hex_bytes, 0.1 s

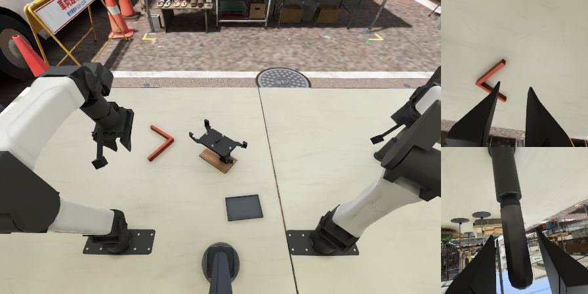R 622 479 450, 68 65 34, -45 0 89, 60. L -302 480 373, 1 97 25, -100 1 0, 40. Camera 639, 0 78 62, 100 0 0

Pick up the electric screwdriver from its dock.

8067FF84080080080034B800800800800800800766
